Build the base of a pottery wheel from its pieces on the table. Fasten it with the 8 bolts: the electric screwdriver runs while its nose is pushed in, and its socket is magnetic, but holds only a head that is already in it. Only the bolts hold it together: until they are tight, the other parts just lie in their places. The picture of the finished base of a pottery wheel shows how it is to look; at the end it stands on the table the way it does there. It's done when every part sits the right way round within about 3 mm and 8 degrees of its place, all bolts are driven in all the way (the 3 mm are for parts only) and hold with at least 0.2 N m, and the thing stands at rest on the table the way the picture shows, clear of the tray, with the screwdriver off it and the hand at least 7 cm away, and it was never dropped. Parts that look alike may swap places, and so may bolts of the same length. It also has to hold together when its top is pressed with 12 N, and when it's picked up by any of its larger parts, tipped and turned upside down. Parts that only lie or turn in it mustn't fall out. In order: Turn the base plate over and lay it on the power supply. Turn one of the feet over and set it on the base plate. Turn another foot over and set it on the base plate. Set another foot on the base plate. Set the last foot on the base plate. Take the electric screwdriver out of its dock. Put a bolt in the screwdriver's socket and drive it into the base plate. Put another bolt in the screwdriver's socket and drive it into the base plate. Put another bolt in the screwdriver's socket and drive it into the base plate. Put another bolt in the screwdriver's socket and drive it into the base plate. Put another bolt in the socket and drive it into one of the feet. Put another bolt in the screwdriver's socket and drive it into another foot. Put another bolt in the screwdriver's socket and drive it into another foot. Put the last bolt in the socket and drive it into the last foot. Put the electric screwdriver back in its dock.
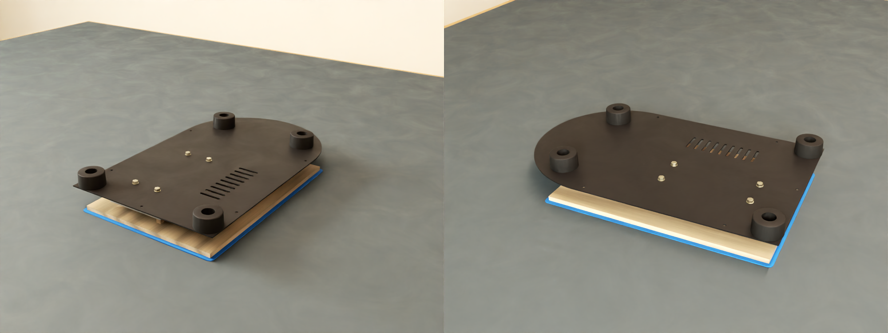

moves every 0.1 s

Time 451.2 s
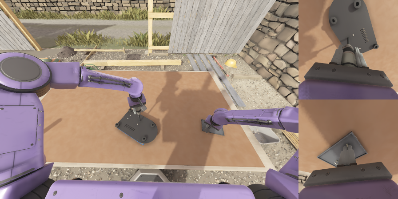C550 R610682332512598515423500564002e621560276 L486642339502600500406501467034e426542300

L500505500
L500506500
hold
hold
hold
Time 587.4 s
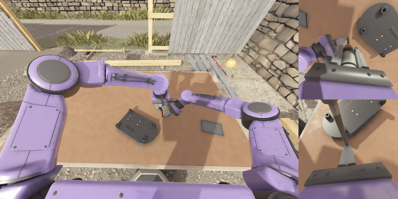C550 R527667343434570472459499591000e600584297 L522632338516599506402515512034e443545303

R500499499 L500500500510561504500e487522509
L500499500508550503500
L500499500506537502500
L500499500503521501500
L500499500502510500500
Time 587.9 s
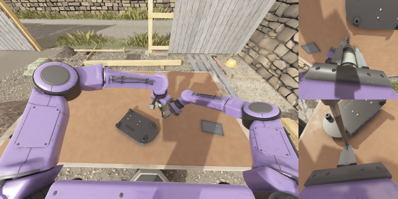C550 R527667343434569472459499591002e601584297 L521632337516599505425509565034e439551306

hold
hold
hold
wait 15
R500501499500500500514
R500501499500500500508
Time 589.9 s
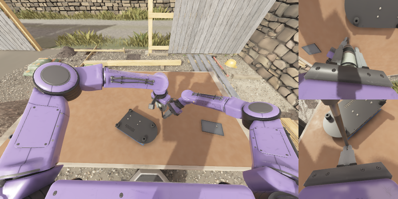C550 R527667343434569472459499591010e601584297 L521632337516599505426508567034e439551306

hold
hold
R502497501 L499498499
R505493503 L499496499
R516492505504498499500 L496494496499497500500
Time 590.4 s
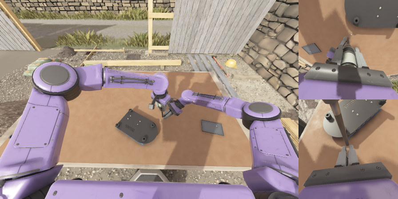C550 R527666343434569472459499591010e601584297 L520632337516599506426508567034e439551306

R531495505509495497500 L492492491497492501500
R547500504515491494500 L483493482495482502500
R558506504519488492500 L474495471492472504500e486478490
R564508503522485491500e528492478 L465498462491464505500
R566510501522484490500 L460499455491459506500
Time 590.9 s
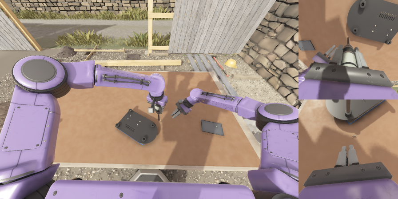C550 R546667345442579479448484584010e609580291 L514630330512599502410510543034e434544302

R568509499521483490500 L457501453493457506500e482466477
R569509496520483489500 L458503452494456506500
R569508494519483488500 L461505454496457506500
R568507492519482488500 L464508458497460506500
R568507491518481487500 L472511468499468505500e501478482
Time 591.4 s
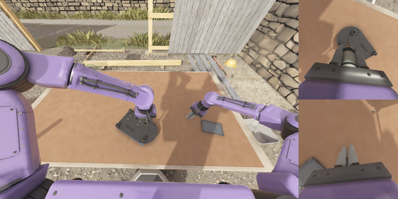C550 R575671344459591493426472561010e621577279 L499632312503600500401503484034e429530292

R567506491517481487500 L483514480499480503500
R567507491516480485500e520501466 L492512491
R568507491515479484500
R569509490514478483500
R569508489514477482500
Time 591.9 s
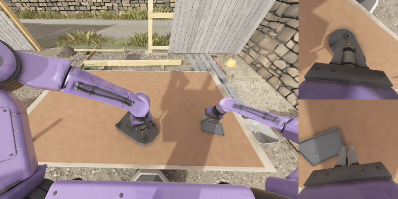C550 R603673340479598506407478530010e630576264 L495635307501600499406501467034e429528290

R567508488513477482500
R562507489512477481500
R549509491509482484500
R530512494505488489500
R513512497
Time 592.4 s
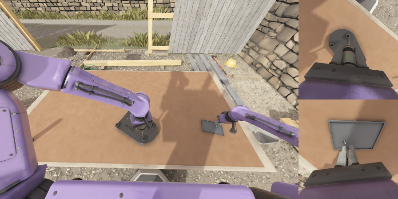C550 R627677336498598518400498499010e633578254 L495635307501600499406501467034e429528290

R504508499
hold
hold
hold
hold
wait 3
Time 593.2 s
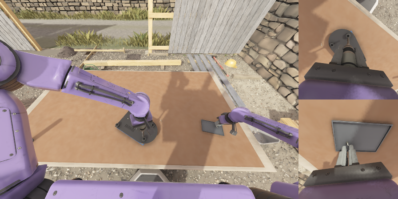C550 R628679336500598518400500498010e633578255 L495635307501600499406501467034e429528290

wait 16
R500501500500501500500
R500502500
R500504500501502500500
R499505500501502500500
R499505500
R499505500500501500500
